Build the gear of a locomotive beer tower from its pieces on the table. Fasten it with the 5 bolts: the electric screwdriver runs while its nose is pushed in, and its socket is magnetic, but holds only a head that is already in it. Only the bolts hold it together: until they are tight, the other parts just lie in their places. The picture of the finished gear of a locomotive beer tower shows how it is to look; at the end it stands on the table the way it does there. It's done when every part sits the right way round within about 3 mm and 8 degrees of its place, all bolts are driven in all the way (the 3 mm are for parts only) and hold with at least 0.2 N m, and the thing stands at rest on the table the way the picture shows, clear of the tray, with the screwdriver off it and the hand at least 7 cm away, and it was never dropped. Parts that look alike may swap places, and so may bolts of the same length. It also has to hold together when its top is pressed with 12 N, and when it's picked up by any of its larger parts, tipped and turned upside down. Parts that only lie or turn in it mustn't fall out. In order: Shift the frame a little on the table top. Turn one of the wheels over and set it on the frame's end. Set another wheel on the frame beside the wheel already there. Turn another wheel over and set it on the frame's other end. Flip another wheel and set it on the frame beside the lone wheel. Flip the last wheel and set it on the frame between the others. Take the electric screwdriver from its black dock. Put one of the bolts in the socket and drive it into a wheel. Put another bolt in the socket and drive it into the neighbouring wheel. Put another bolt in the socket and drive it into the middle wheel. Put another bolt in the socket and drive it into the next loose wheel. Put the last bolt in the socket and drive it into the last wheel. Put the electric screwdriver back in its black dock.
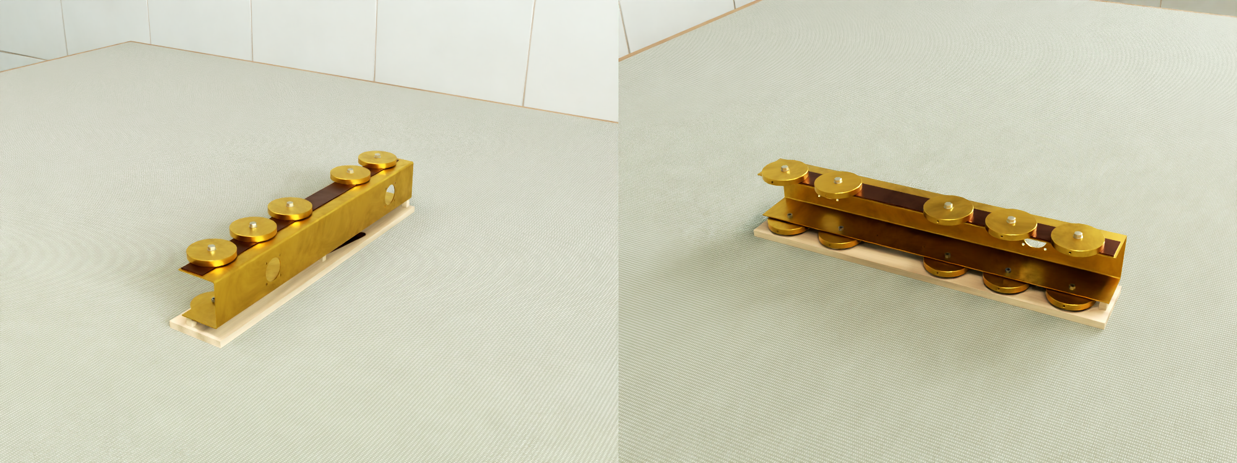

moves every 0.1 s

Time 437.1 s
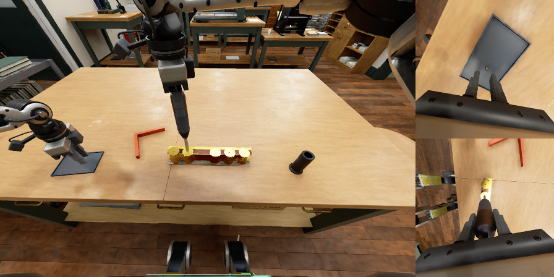C548 R482557325500600500474500597037e549498299 L384612323499600500459500591024e374528258 E500548

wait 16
R500500500
R500501500
R500502500
R500503500
R500504501
R500504501
R500505500
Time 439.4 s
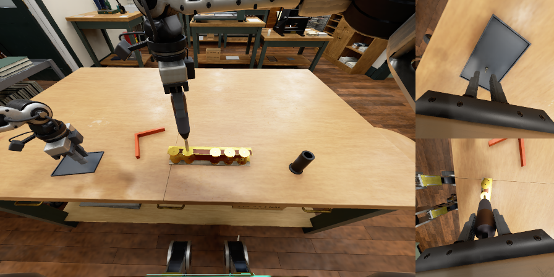C548 R482558325500600500474500597037e549498300 L384612324499600500459500591024e374528258 E500548

R499505500
R499506500
R500506500
R500506500
R500507500
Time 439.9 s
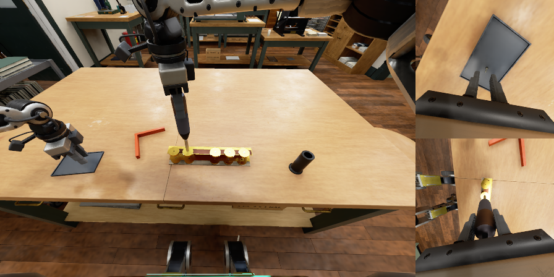C548 R482558325500600501474499597037e549499300 L384612324499600500459500591024e374528258 E500548

hold
hold
hold
hold
hold
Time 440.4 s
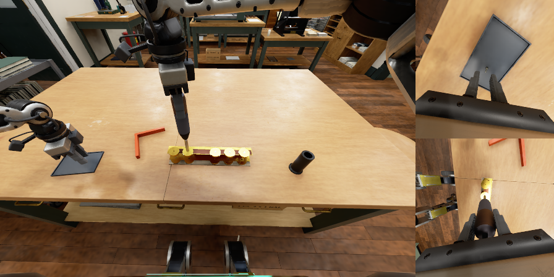C548 R482558325500600501474499597037e549499300 L384612324499600500459500591024e374528258 E500548

hold
hold
hold
hold
hold
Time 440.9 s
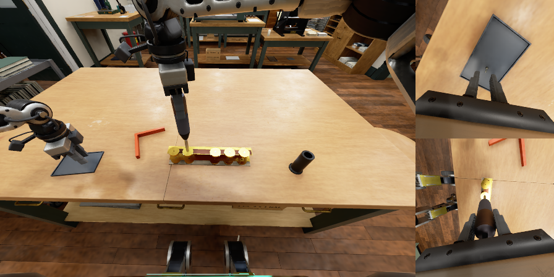C548 R482559325500600501474499597037e549499300 L384612324499600500459500591024e374528258 E500548

hold
hold
hold
hold
hold
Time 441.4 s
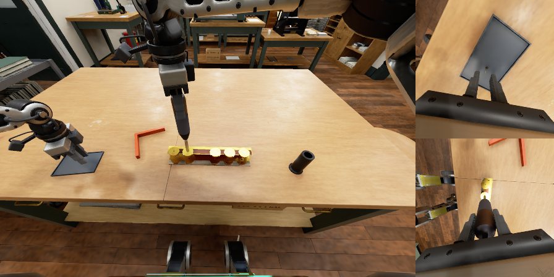C548 R482559325500600501474499597037e549499300 L384612324499600500459500591024e374528258 E500548

hold
hold
hold
hold
hold
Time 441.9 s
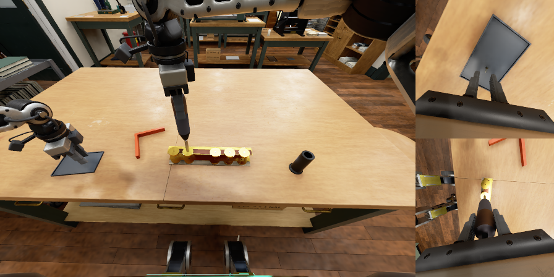C548 R482559325500600501474499597037e549499300 L384612324499600500459500591024e374528258 E500548

hold
hold
hold
L500500500500500500496
L500501500
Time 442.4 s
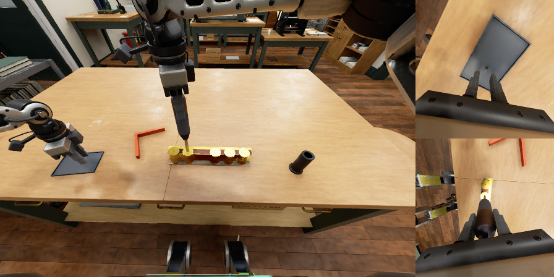C548 R482559325500600501474500597037e549499300 L384612324499600500459500591020e374528258 E500548

L499503501500500500491
L499507501
L500509501
L500509501
L500508500
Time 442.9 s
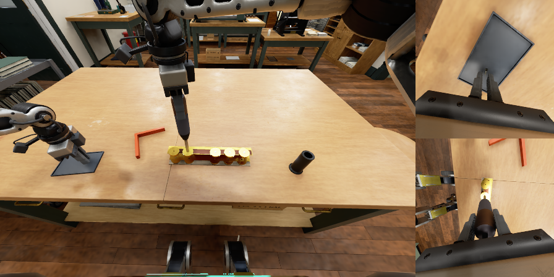C548 R482559325500600501474500597037e549499300 L384615324499600500459500591011e375529259 E500548

L500507500
L500505500500500500503
L500502501
L500501500499500500493
hold
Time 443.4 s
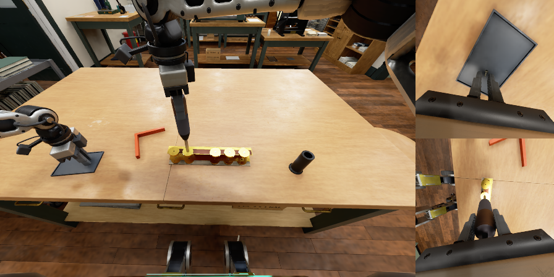C548 R482559325500600501474499596037e549499300 L384617324499600500458500591012e375529260 E500548

hold
hold
L500501500500500500495
hold
hold
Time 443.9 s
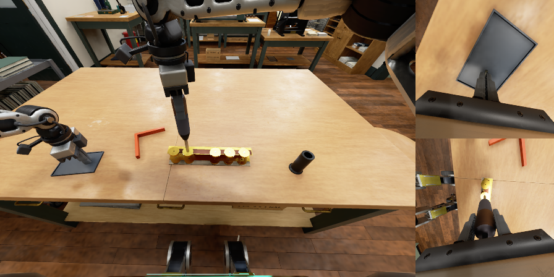C548 R482559325500600501474499597037e549499300 L384617324499600499459500591002e375529260 E500548

hold
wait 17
R499502500
R500501500
R500499500
R500498500
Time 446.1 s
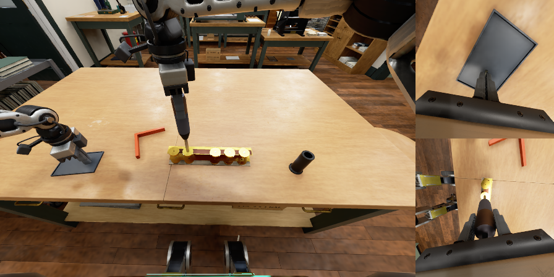C548 R482558325500600501474499597037e549499300 L384617324499600499459500591002e375529260 E500548

R500498500500498500500
R500498500500496500500
R500497500500496500500
R500496500
R500495500
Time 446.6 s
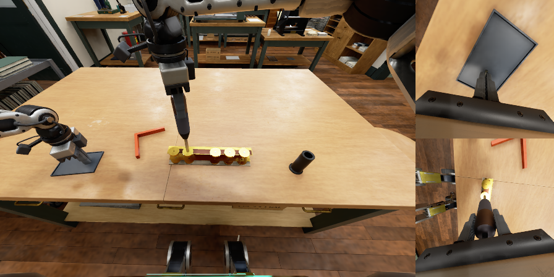C548 R482558325500600501469499595037e550499300 L384617324499600499459501591002e375529260 E500548

hold
hold
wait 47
R500498500 L499499500
R500497500 L499495500
R500493500 L500488500
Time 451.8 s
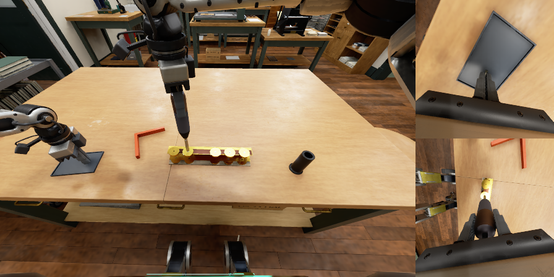C548 R482557325500600501469500595036e550498300 L384615324499600499459500591002e375529260 E500548

R500488500 L501480500501501499500
R500482498 L503476499500505498500
R502475496 L506477499500510496500
R506469493e506483492 L511481499501516493500
R512465489500502501500 L515487497502522491500
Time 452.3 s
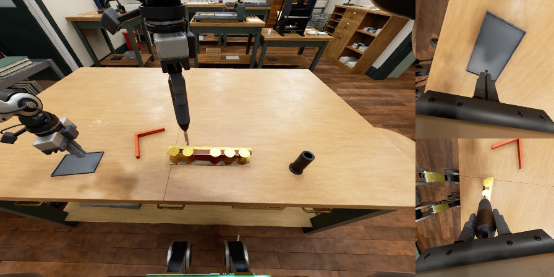C548 R484545323500600501470499595036e551494297 L387605323507600500476502597002e374528255 E500548

R517465486 L519491497504527489500
R521467484500502500500 L521494497505530488500
R520472484500503499500 L521495497507531487500
R516481486 L521495497508530487500
R510490491 L521494497510530487500
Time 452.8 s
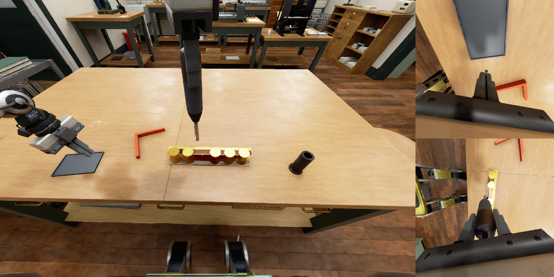C548 R493532315500600501474499596036e560486292 L398601322530595501530489595002e373529252 E500548

R505497496 L522494496511529488500
R502500498 L521494496512529488500
R500500499500501500500 L521494497513529488500
L521493497515528487500
R500499500 L521493497517527487500
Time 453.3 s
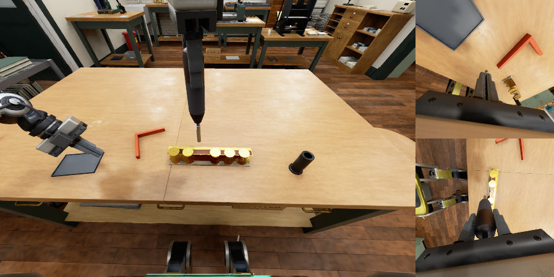C548 R494532314500600501475499597036e562486292 L410598320552585502566458562002e372531250 E500548

L520493497518526488500
L520494496519525488500
L520494496520524488500
L520493496521523488500
L520493496523523488500
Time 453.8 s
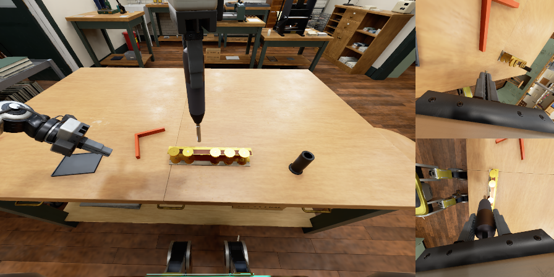C548 R494532314500600501475499597036e562486292 L421594318571570503570429509002e372532249 E500548

L520493496524522488500
L520493497524520488500
L520492497525519488500
L520492496526518488500
L520492496527516488500
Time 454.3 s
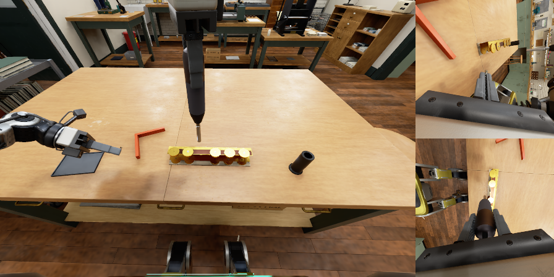C548 R494532314500600501475499597036e562486292 L432590316586551503546425452002e372534249 E500548

L519492496528515488500
L519492496529514489500e501501503
L519493496530513489500
L519493496530511488500
L518493496530510488500
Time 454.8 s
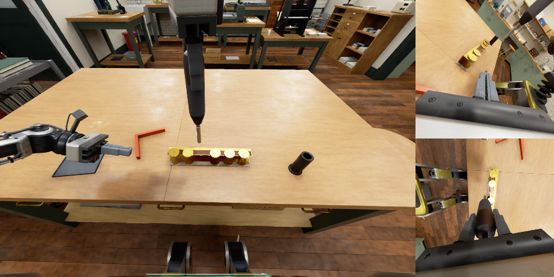C548 R494533314500600501475499597036e562486292 L442587314596529503516456412002e372537250 E500548

L518492496531508489500
L520493496529506489500
L523494497524505491500
L528495499518504493500e504505512
L535497501511502496500
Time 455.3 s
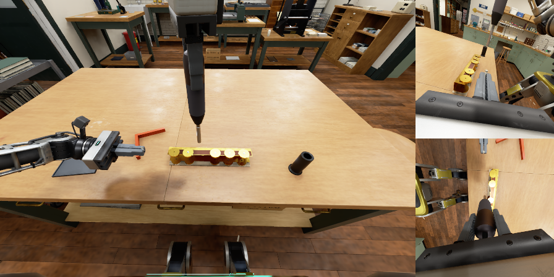C548 R494533314500600501475499597036e562486292 L455584313599511503503497400002e374541254 E500548

L542498502506501498500
L546500501
L548500500
L549500500500499500500e512509524
L547501501
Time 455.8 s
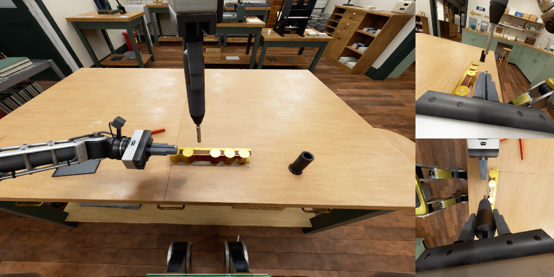C548 R494532314500600501475499597036e562485292 L480583313599510503503500400002e379545265 E500548

L543500501
L534500500
L523500500
L512500500
L505500500
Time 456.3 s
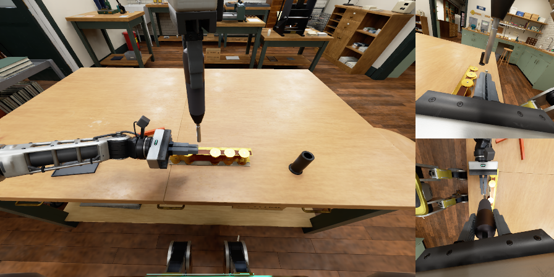C548 R494532314500600501475499597036e562486292 L493583313599510503503500400002e385549273 E500548

hold
hold
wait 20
R499501498
R497504497
R497506496
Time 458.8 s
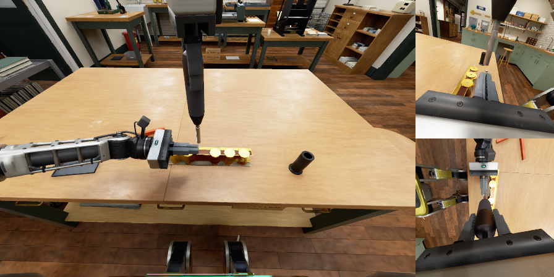C548 R493533314500600501475499597036e562486292 L494583313599510503503500400002e385550273 E500548

R497505496
R499503498 L500499500
R500504499
R500509500
R500511500
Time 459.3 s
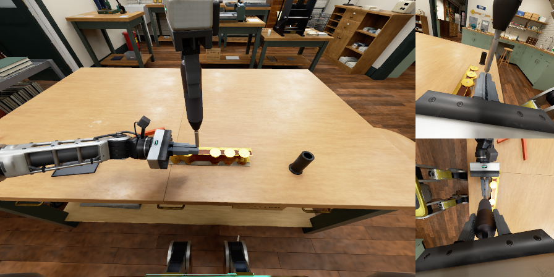C548 R493536313500600501475499597036e562487293 L493584313599511503503500400002e385549273 E500548

R500509500
hold
hold
R500502499
R500498499e499497498
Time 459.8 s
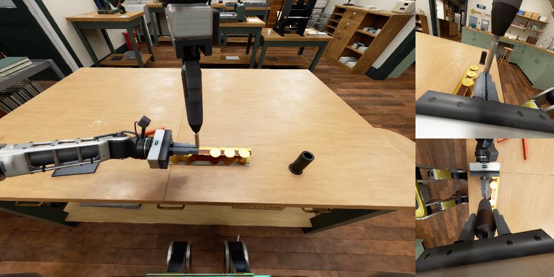C548 R493538313500600501475499597036e562487293 L494584313599511503503500400002e385549273 E500548

R499495500
R499496500
hold
hold
hold
R500498500
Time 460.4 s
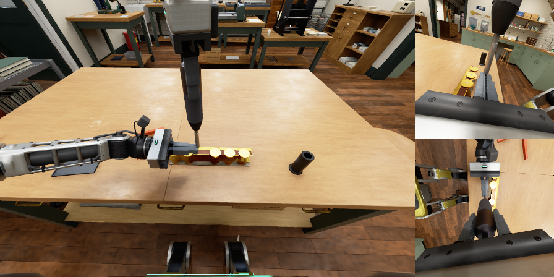C548 R493537313500600501475499597036e561486292 L494583313599510503503500400001e385549273 E500548

hold
hold
hold
hold
R500498500500500501500
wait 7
L500501500500500500515
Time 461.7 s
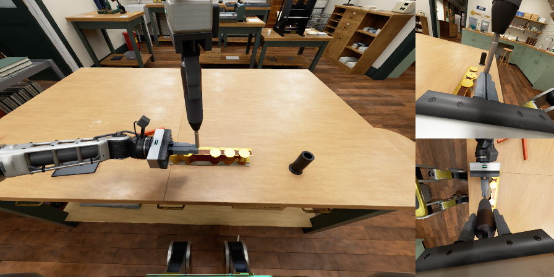C548 R493537313500600501475499597036e562487293 L493583313599510503503500400004e385549273 E500548

hold
hold
R500499499
hold
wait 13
R500497500
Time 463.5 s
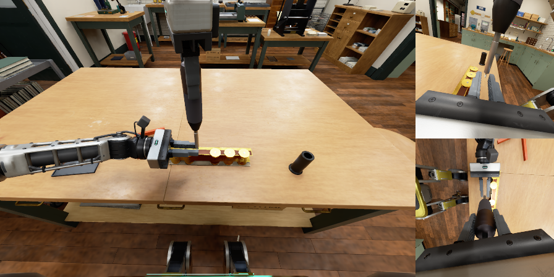C548 R492536313500600501475499597036e562487293 L493583313599510503503500400016e385550273 E500548

R500494500
R500490500 L498500500
R500486500 L494500500
R500485500 L487500500
R500486500 L478500500
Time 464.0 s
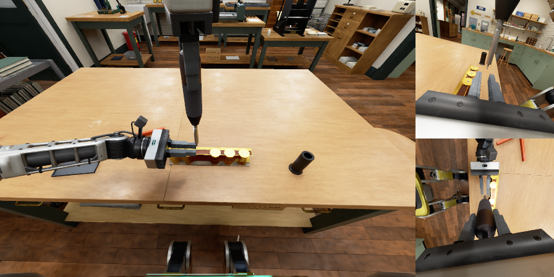C548 R492532313500600501475499597036e561485291 L491583313599510503503500400016e384549272 E500548

R500490500 L468500499e488488484
L460499498
R498500501 L455499498
R494504503 L453500498
R487509507 L453500499
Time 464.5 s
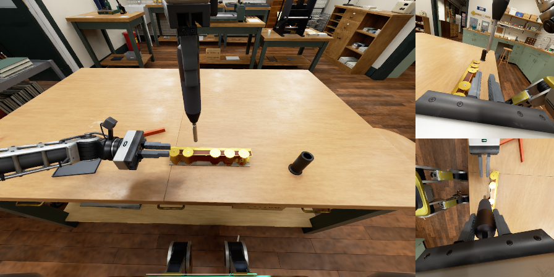C548 R491531314499600501475499597036e560485292 L469584313599510503503500400016e376544260 E500548

R479516512 L454501498
R472521517 L455501498
R468525520 L455500498
R469527520 L455500499
R472527516 L454501499
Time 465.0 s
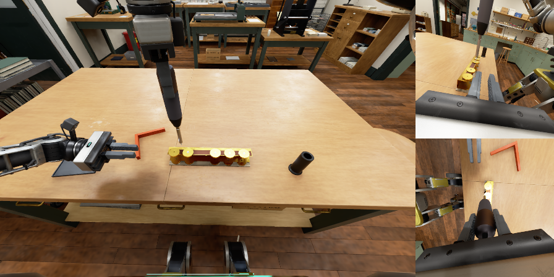C548 R477543322500600500475500597036e545493296 L445584312599510503503500400016e373540251 E500548

R479525512 L456501499
R486521507 L461499499
R493516504 L469498499
R497510501 L479499499
R499505500 L488500500
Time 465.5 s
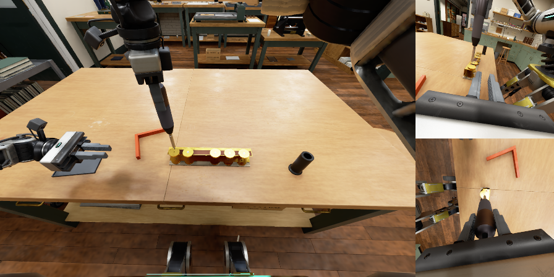C548 R470554326500600501475499597036e537500298 L426584312599510503503500400016e372539249 E500548

R500502499 L495500500
hold
hold
hold
hold
hold
R500498500
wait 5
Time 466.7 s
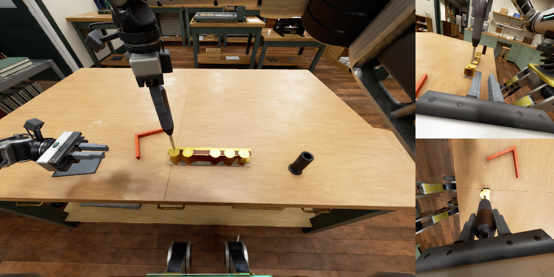C548 R470555326500600501475499597036e537500298 L424584312599510503503500400016e372539249 E500548

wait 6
R500499499
R499500499
R499502498
R498503498
R499502499
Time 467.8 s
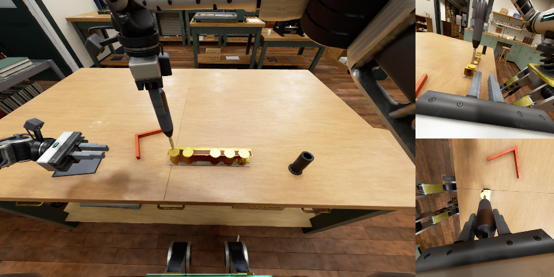C548 R470556325500600501474499597036e537500298 L424584312599510503503500400016e372539249 E500548

R499501499
R500501499
hold
hold
R500499500
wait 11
R500500500
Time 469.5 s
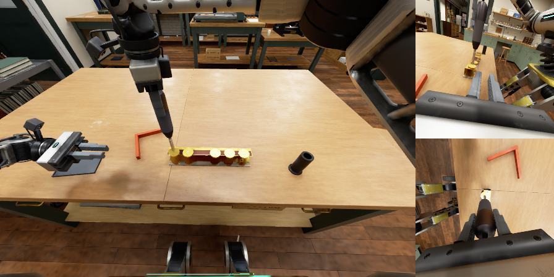C548 R469557325500600501475499597036e537501298 L424584312599510503503500400016e372539249 E500548

R499501500
R499501500
R500501500
R500501500
R500501500
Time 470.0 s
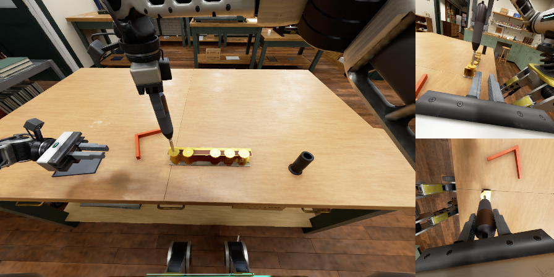C548 R469558325500600501475499597036e537501299 L424584312599510503503500400016e372539249 E500548

R498499499
R496499498
R498499499
R501499500e502498498
R504499500 Le500498502
